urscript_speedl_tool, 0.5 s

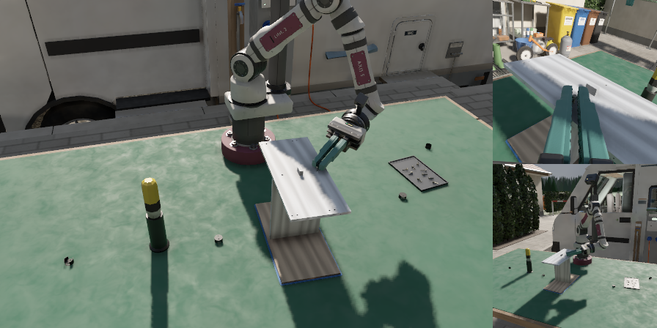R 162 533 753, -60 16 -78, -80 -10 60, 6. Camera 745, 0 58 81, 100 0 0

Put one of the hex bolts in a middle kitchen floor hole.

speedl(in_tool([0.000, 0.000, 0.000, 0.00, 0.00, 0.00]), a=5)
rq_move(188)
